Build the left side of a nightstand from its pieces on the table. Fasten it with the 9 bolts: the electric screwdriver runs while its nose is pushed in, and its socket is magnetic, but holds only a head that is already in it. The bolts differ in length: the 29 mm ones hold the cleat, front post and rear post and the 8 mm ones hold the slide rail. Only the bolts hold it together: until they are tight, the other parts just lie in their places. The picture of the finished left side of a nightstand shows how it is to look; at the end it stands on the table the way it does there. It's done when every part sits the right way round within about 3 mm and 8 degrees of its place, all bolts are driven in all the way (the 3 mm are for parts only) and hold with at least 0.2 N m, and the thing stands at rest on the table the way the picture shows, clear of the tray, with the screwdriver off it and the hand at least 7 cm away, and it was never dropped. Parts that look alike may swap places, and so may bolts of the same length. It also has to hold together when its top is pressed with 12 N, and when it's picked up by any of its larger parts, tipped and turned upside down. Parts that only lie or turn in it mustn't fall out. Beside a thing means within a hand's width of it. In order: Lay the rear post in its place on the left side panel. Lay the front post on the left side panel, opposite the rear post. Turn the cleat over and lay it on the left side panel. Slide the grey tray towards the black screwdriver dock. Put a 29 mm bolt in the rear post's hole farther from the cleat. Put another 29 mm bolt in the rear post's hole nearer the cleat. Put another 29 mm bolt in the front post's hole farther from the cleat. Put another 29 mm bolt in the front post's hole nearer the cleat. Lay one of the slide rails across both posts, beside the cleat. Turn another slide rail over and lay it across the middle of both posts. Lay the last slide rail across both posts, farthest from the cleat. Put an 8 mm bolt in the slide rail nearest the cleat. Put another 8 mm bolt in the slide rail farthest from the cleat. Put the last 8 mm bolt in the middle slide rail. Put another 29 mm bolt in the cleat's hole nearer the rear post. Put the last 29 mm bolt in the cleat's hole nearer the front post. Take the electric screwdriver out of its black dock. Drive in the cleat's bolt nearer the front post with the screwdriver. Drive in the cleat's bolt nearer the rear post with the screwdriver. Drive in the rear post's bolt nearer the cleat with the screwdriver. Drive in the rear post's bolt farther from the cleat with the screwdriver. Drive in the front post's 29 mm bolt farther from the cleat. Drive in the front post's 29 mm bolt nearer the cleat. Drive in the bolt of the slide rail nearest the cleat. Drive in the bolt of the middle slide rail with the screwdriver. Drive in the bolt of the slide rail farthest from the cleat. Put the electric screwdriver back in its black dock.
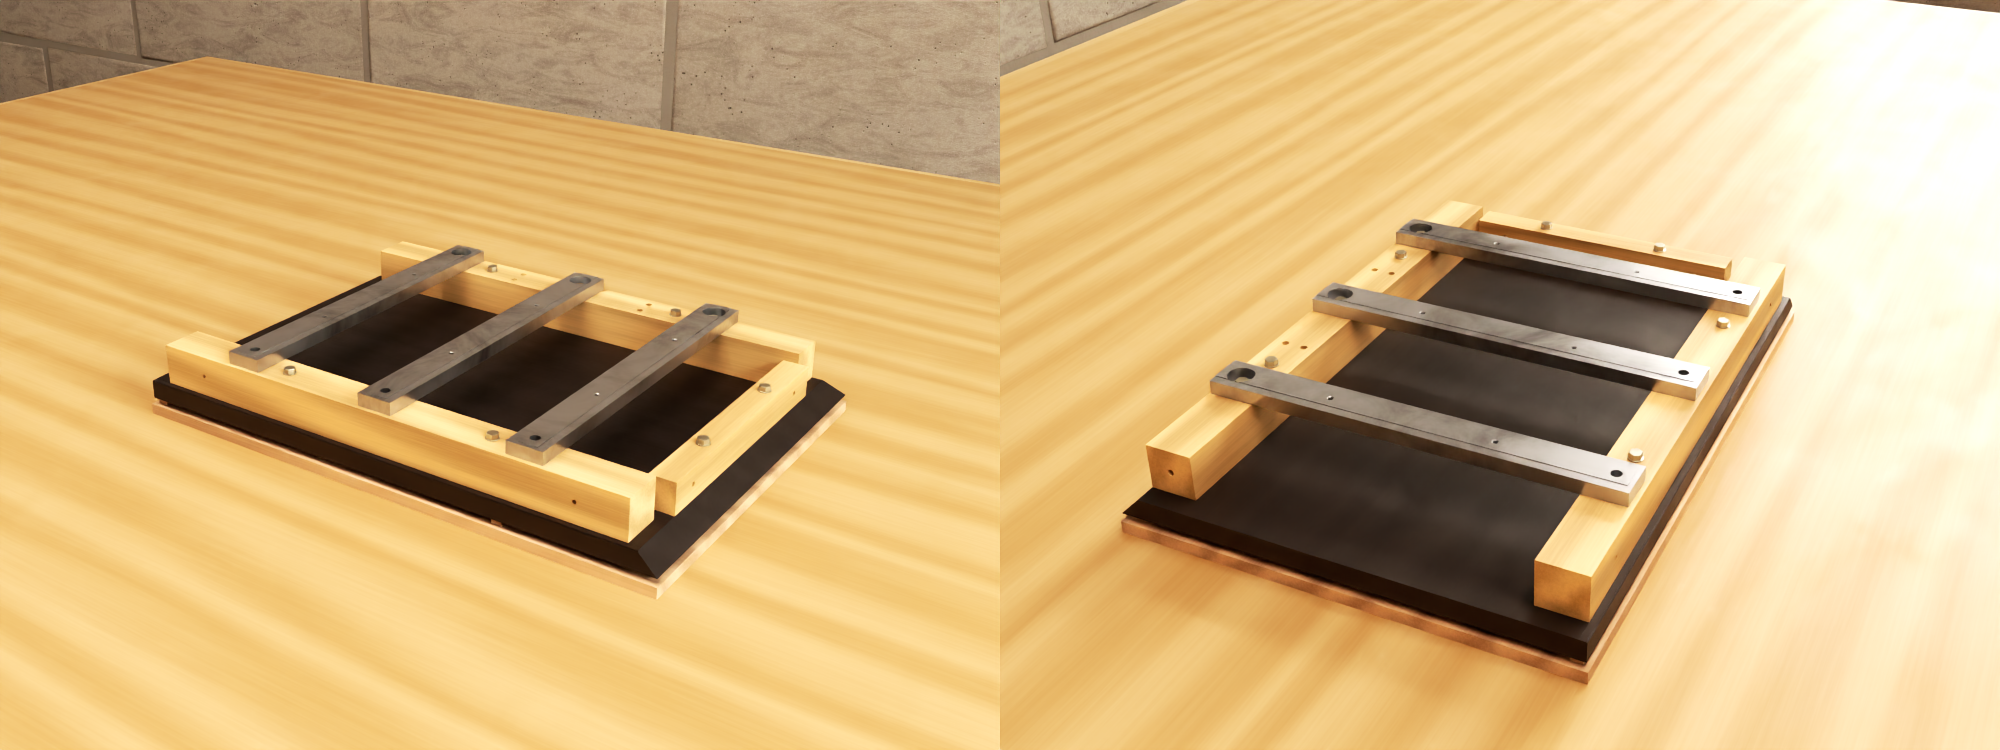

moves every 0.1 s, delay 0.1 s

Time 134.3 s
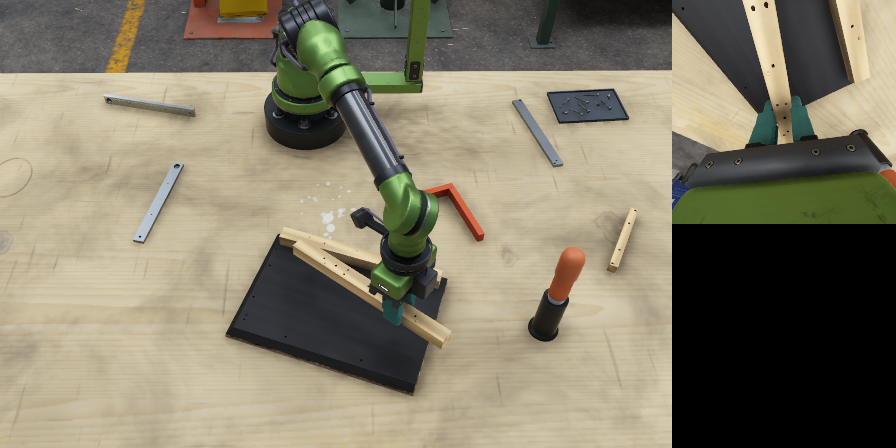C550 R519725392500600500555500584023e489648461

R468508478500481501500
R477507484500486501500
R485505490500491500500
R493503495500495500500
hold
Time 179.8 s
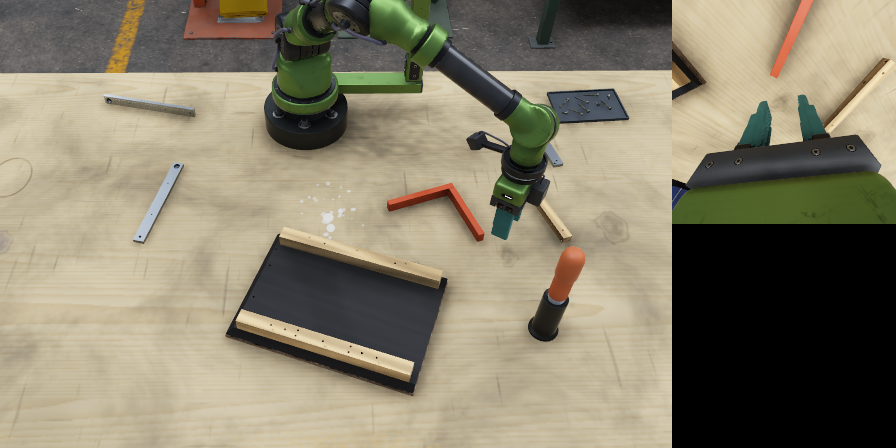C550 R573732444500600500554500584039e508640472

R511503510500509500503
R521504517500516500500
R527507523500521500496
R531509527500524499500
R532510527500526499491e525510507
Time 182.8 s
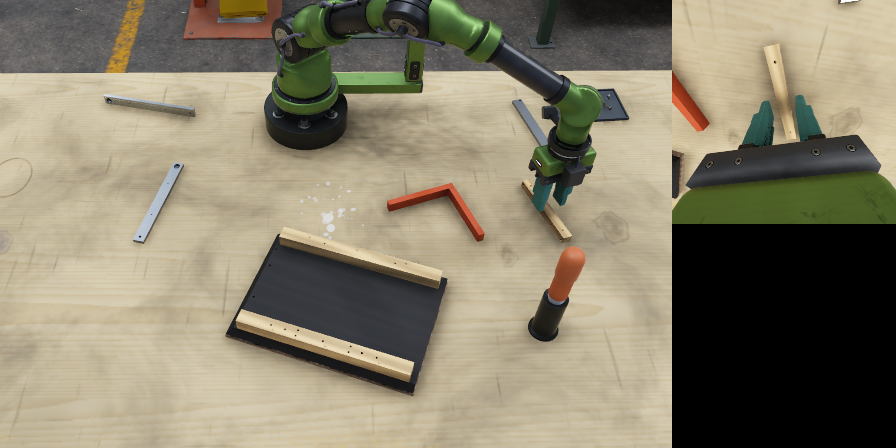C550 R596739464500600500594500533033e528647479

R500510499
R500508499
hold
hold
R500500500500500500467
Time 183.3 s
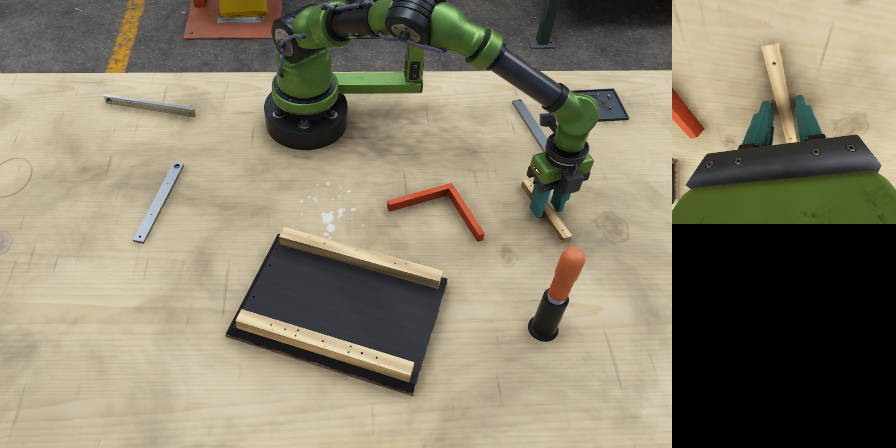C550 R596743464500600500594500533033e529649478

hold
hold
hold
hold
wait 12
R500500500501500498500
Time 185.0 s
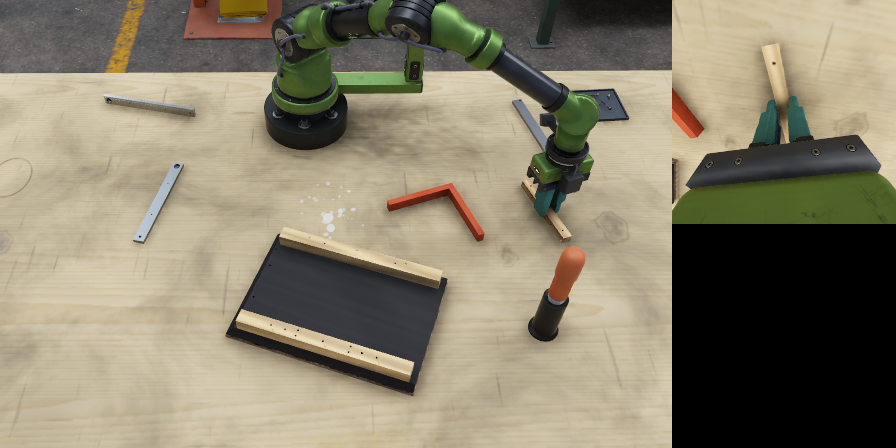C550 R596743464500600500594500533016e529649478

R500500500503500492500
R499500499505500486500
R499501499507500481500
R498501500508500479500
R498501500508500478500
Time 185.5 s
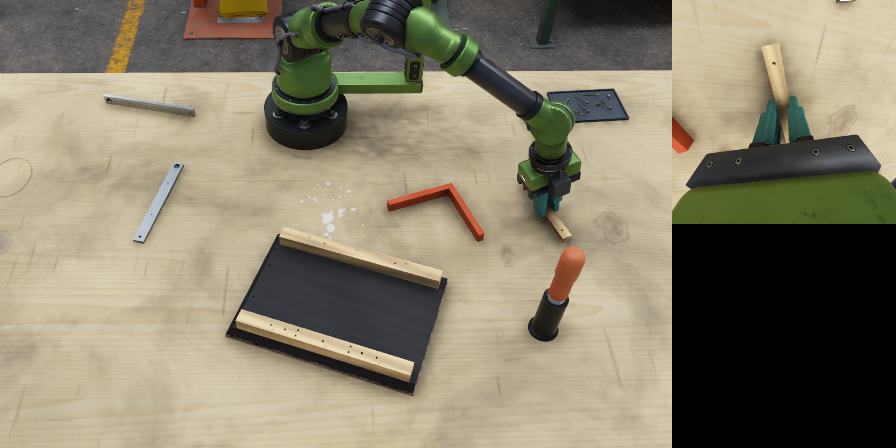C550 R596742464527596509590471532016e516646470

R497501501508500479500
R497501500507500481500
R494500499506500484500
R486500496504500491500e467515484
R478500493501500497515
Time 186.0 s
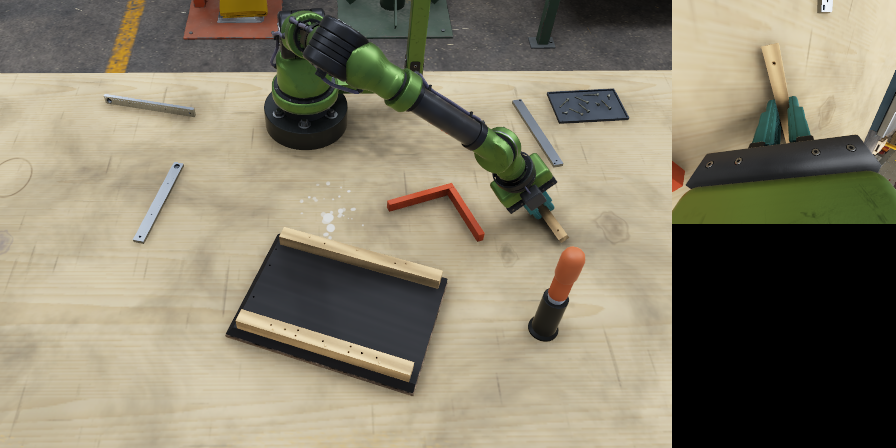C550 R593742463555581519577441527016e496653459

R473500492500500500506
R473501491
R474500490
R472503489
R471503490
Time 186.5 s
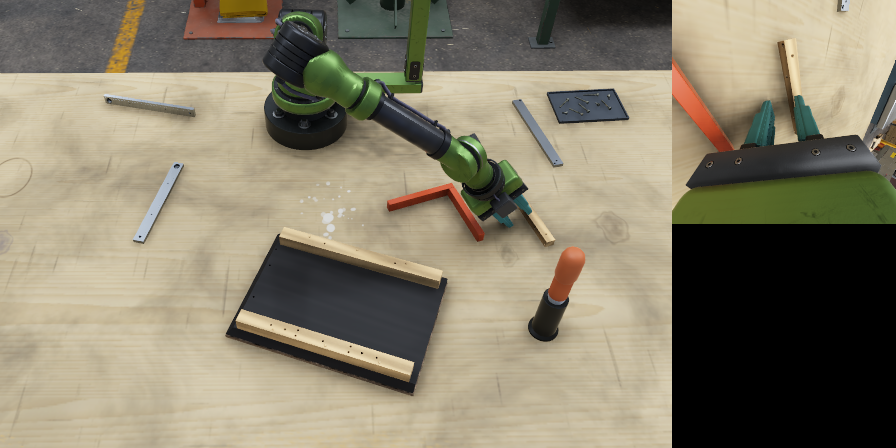C550 R579742458556581519576441526022e483653458

R476499493
R485496495
R495492497500500501503
R498487499498500506500
R497483499496500512509
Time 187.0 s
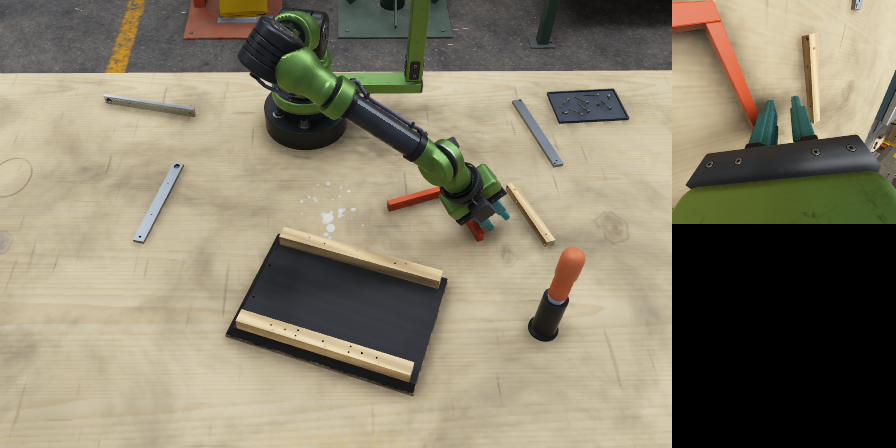C550 R572740456554582519577442527022e477652459

R494482498493500520500
R493483497491500527516e543466529
R493485497490500529500
R493487496491500527500
R495490497493500520500
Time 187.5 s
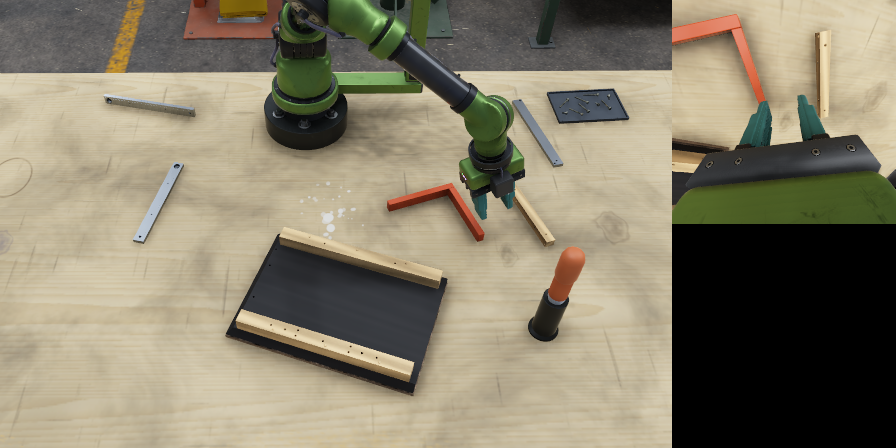C550 R568730454512599504594488533038e498635474

R498493498495500512500
R499497499497500506500
R500499500499500502505
hold
hold
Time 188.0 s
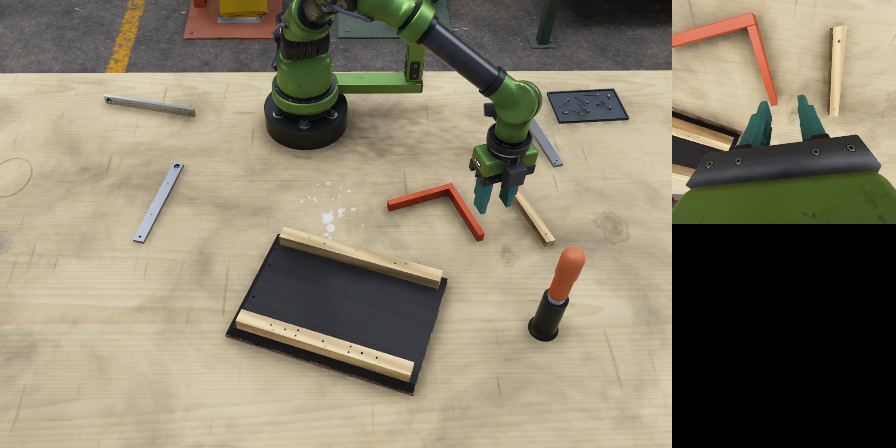C550 R568728454500600499594500533043e503634477

R500501500500500500497
hold
hold
hold
hold
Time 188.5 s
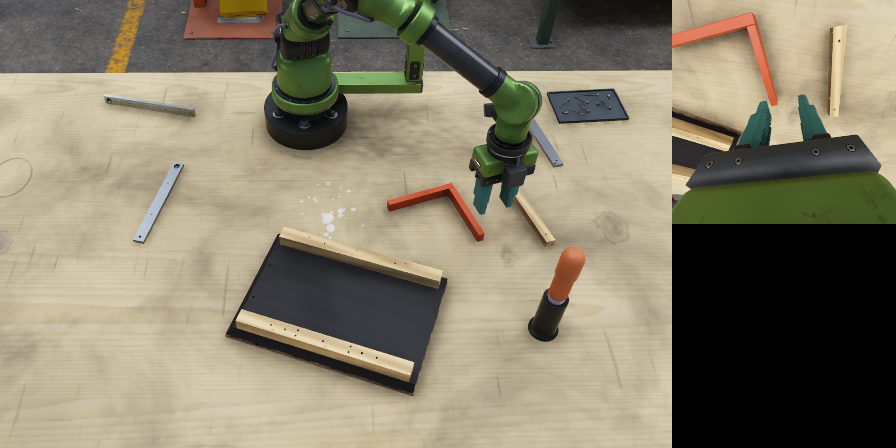C550 R568729454500600499594500533040e503634477

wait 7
R500500499500499500500
R499500497500496500500
R497500494501493500500
R494501490501487500500
R491502486500480500500
R488504481500474500500
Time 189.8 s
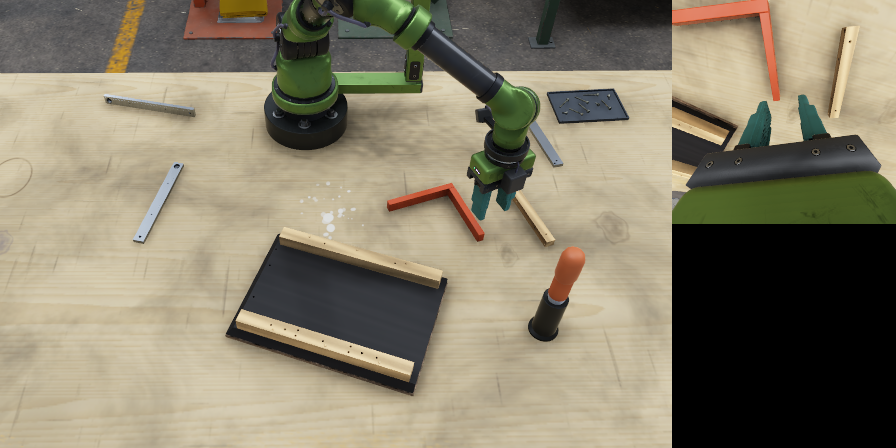C550 R565729450500600500586500551040e501635474

R487505478500471500500
R489504479500474500500
R491502483500478500500
R494501488500484500500e494506493
R496501492499491500500
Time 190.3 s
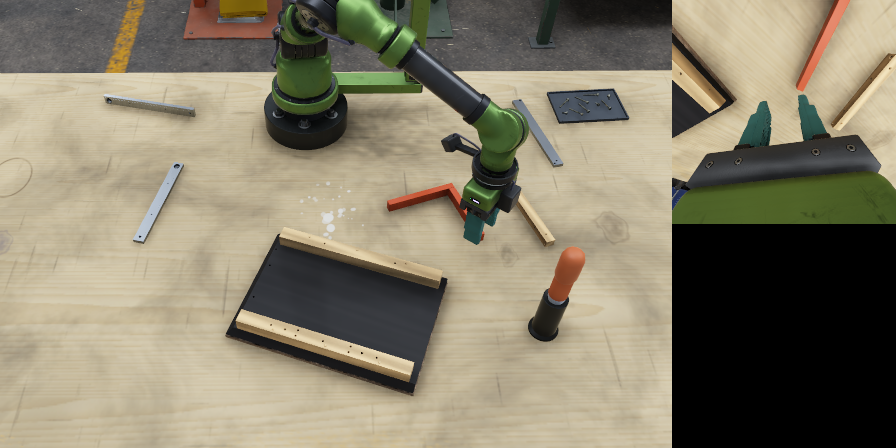C550 R560731440500600500557499582040e497639469

R498501497499496500500
hold
R500500500
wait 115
R503501503500502500500
R509502508500506500503
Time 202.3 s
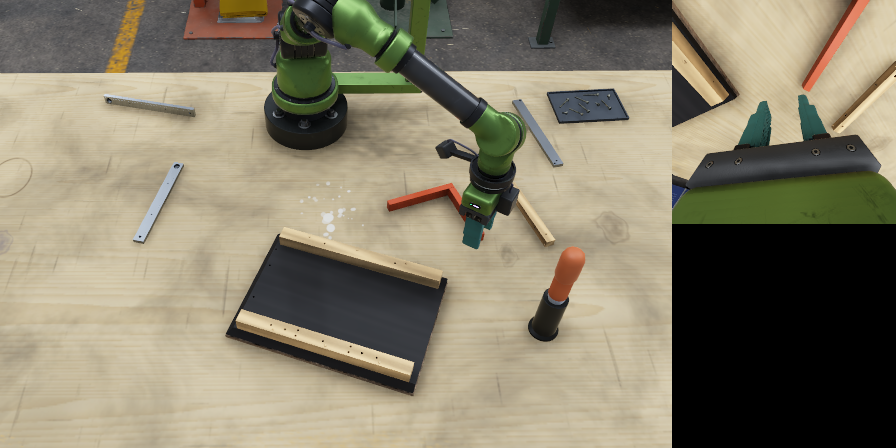C550 R560731439500600499555500584040e497639469

R518505515500512500500
R529507520500518500496
R535509524500523500500
R536511527500525500491
R535512529500525500500e528510504
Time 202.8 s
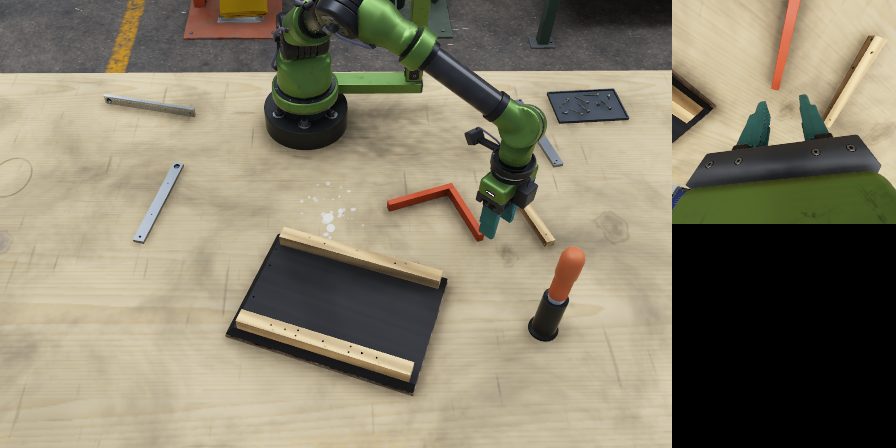C550 R573734449500600500577500564034e509641471

R535510528500524499500
R530508523500520499500
R522505516500514500500
R513502510500508500500
R506500504500503499503
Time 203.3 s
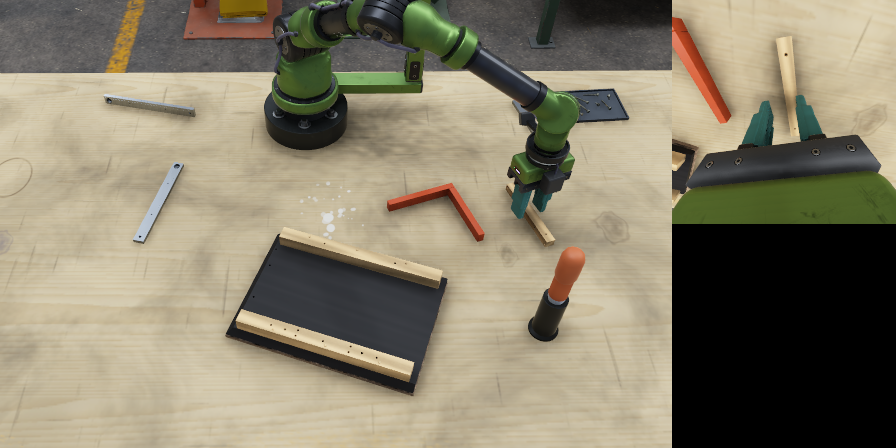C550 R588739461499600500594501533034e521646474

hold
hold
hold
R499500500500500500497
hold
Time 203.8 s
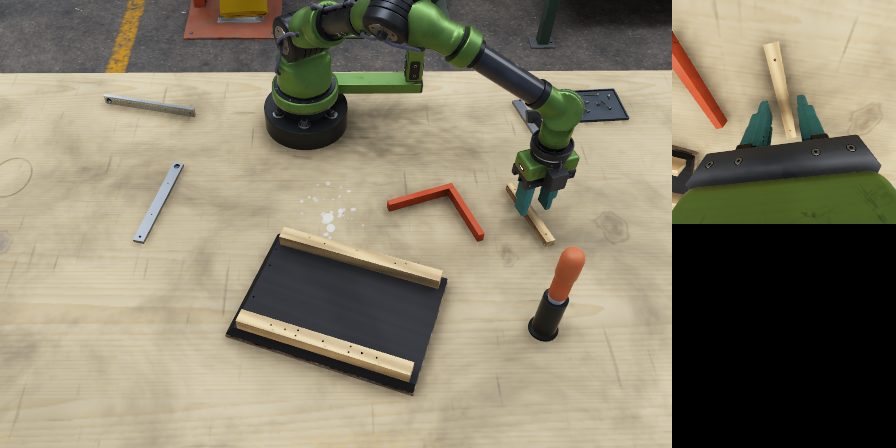C550 R589739461500600500595500532037e521645474

hold
hold
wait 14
R501501500
R501505500
R500508500
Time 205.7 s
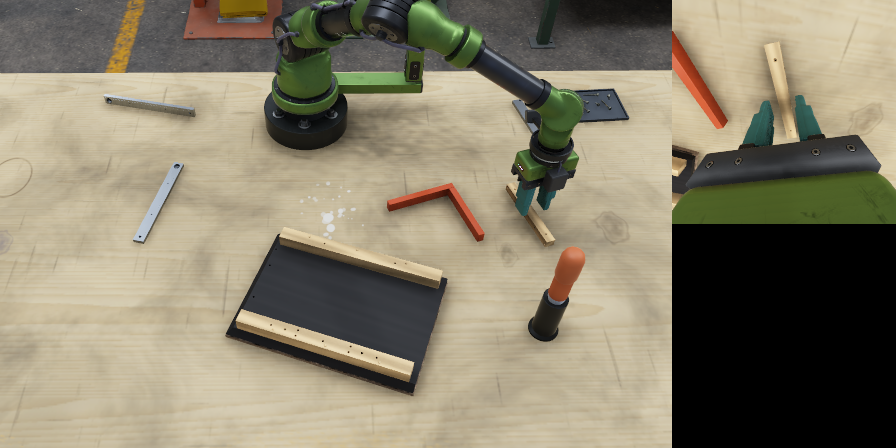C550 R589739461500600500595500532033e521646474

R500509500
R500509501
hold
hold
R500500500500500500467
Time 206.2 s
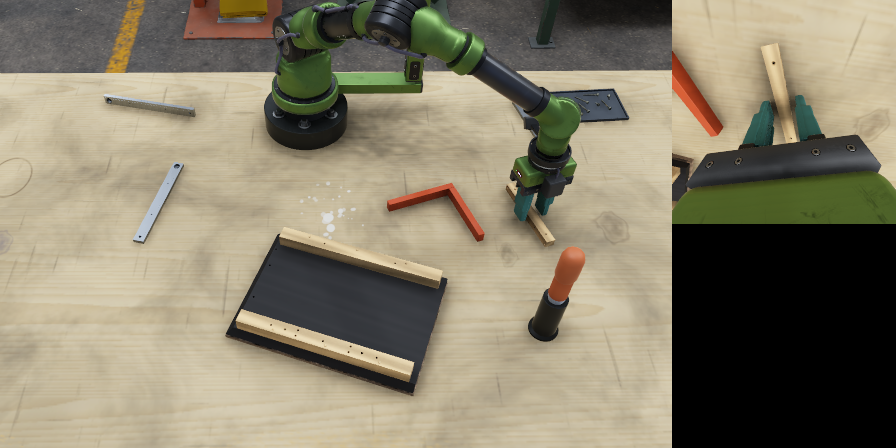C550 R589743462500600500595500532033e522647473

hold
hold
hold
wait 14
R500499499
R501497498
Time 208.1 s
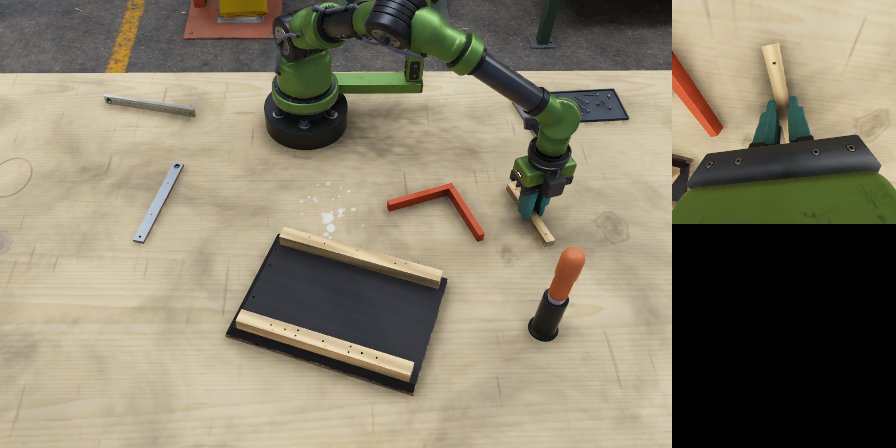C550 R589743462500600500595500532016e522647473

R503494496
R508493490
R513495483
R515499480
R515503482
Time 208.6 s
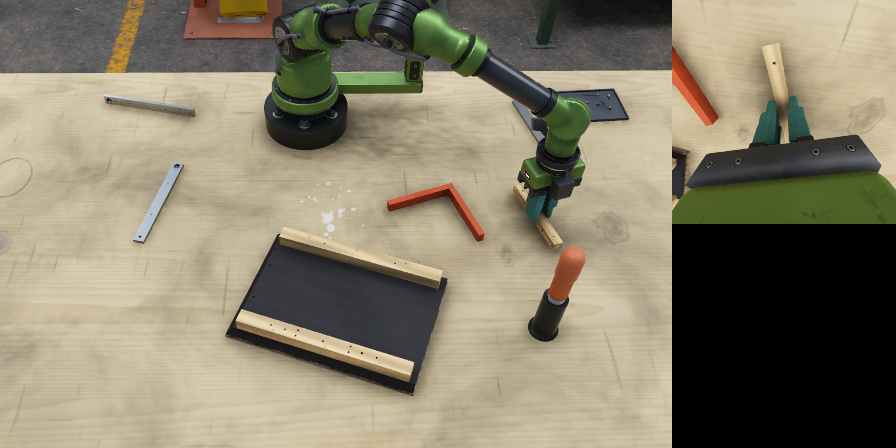C550 R592740457500600500595500532016e523649473

R511505487
R506507493
R503506497
R501504499501500498500
R500501500503500492500
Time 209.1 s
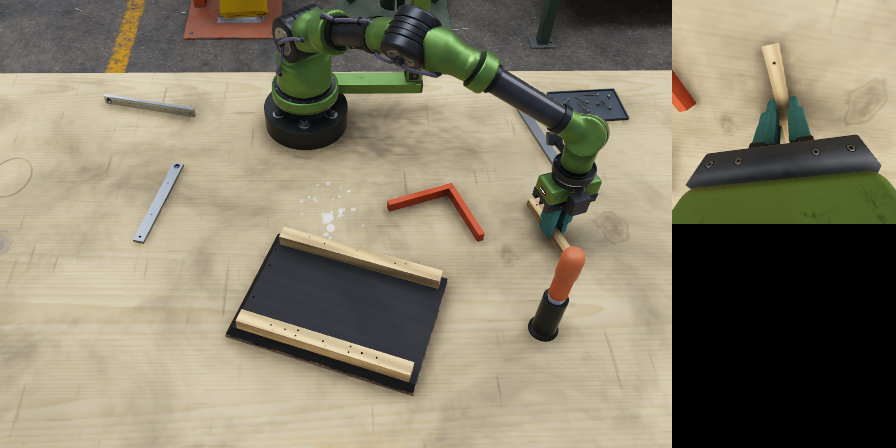C550 R597743452500600500595500532016e528655472

R499500500505499485500
R498500499507499480500
R497500499508500478500e456502475
R497501499508500478500
R497501500508500479500
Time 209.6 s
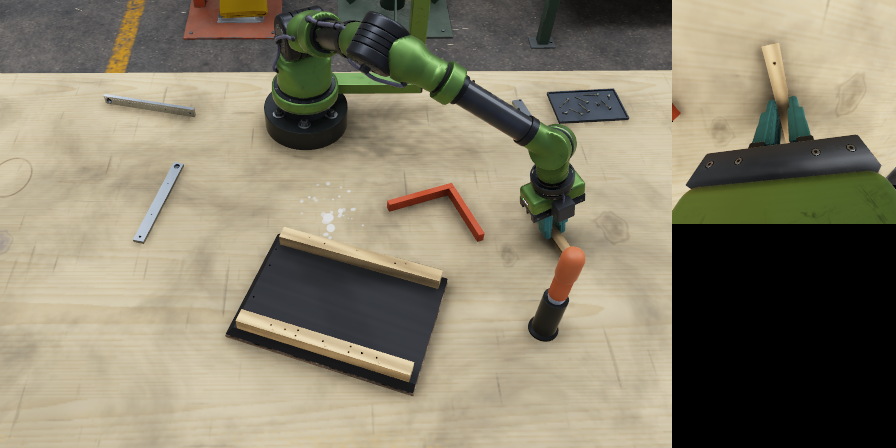C550 R596742451528596509590471531016e513654464

R497501500507500480500
R494501499506500484500
R485501496503500492500
R477501493501500498515
R473501491500500500506
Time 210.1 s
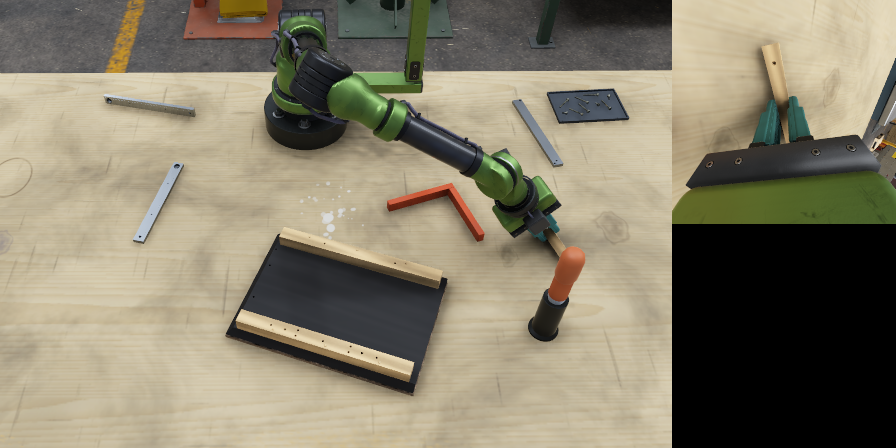C550 R592742450556581519576441526016e491661454

R472500490
R472500490500500501500
R472500490e476502500
R472501491
R476500493
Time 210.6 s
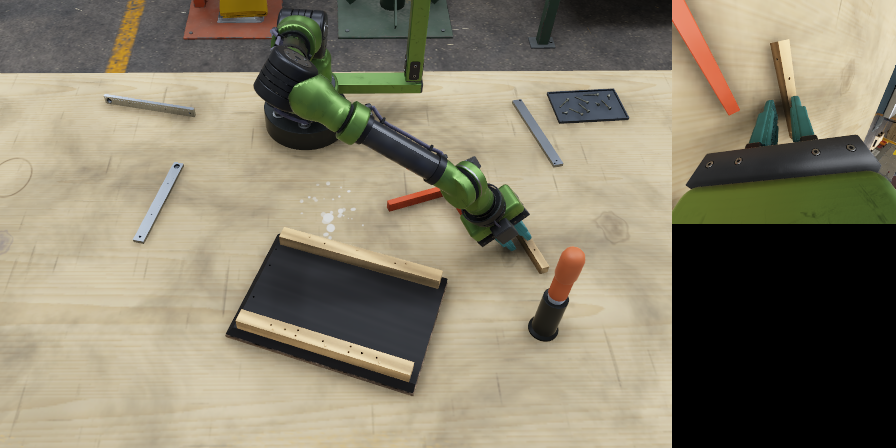C550 R577742444556581519576441526022e477661454

R486497497
R495492498500498502500
R497488497499495505505
R493487494496491509507
R489487489493484514500
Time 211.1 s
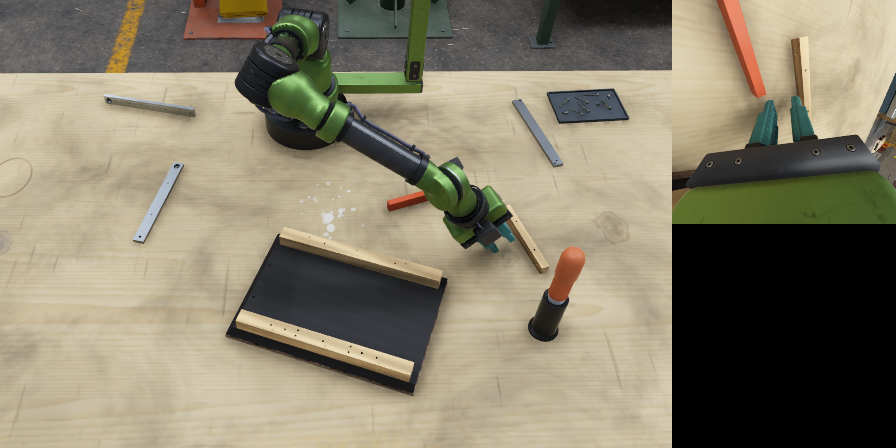C550 R572739443553582520577443529022e475659455

R486488484490479518512
R483490480487475520500
R482492477485473520504
R483492477484475518500
R486494480485480514500
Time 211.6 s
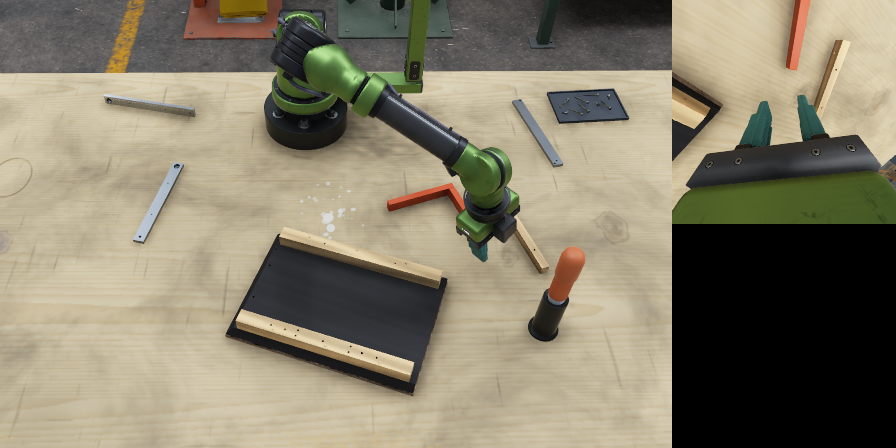C550 R564733434517597515571477567038e490651459

R491496485489486509500
R495497491493491505500
hold
R499500500499499501505
hold
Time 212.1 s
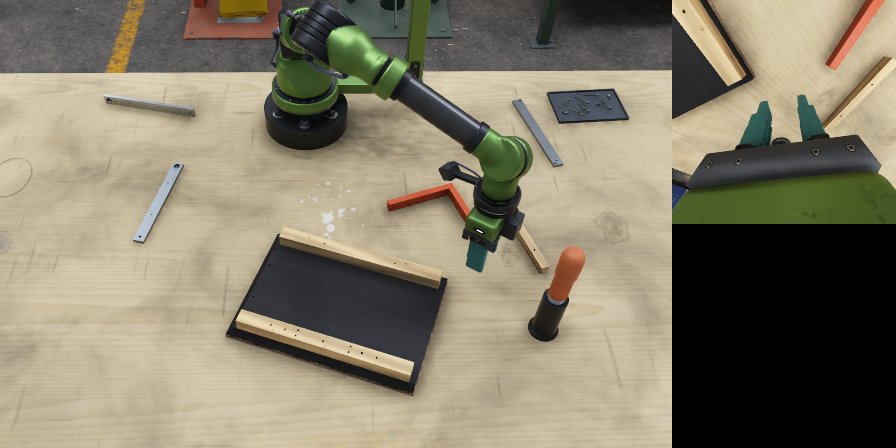C550 R560731427500600500555500584038e496647463

R500500500
hold
R500500500500500500505
R500500500500500500497
hold
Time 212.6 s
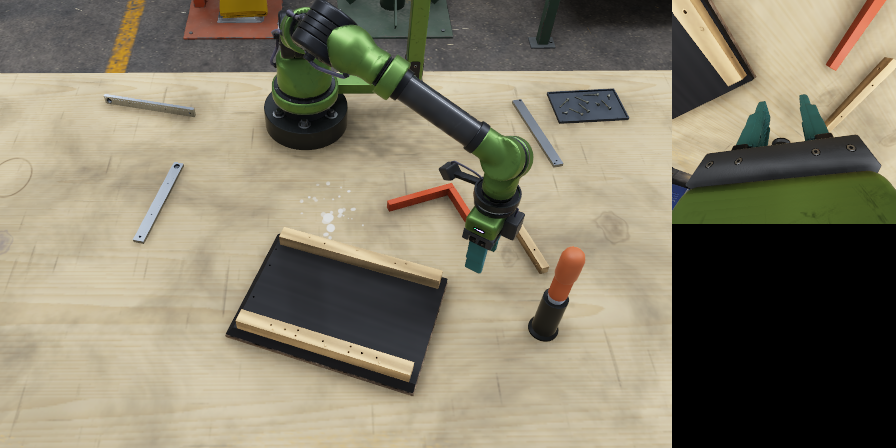C550 R560731427500600500555500584043e496647463

hold
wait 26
R501500500500500500503
R504501503500503500500
R508503508500507500497e504503499
R516505515500514500500
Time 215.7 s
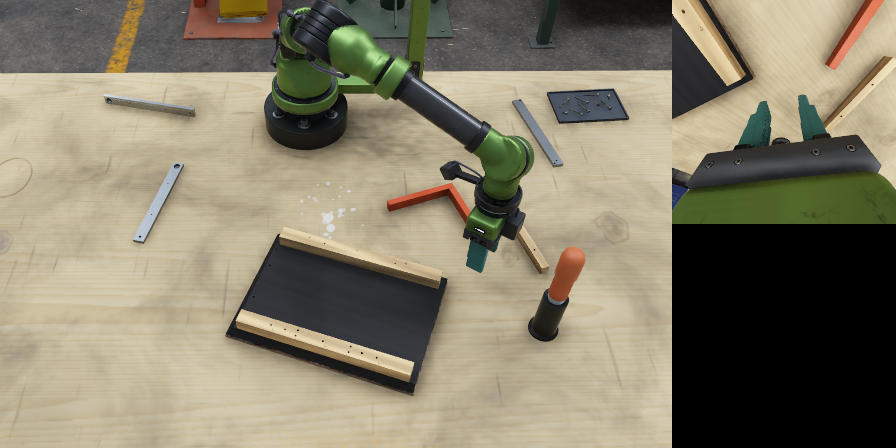C550 R561731428500600500557500582040e497647463

R523508521500520500490
R528510525500524500500
R530510526500526500500
R531508525500526499500
R529507523500524499497
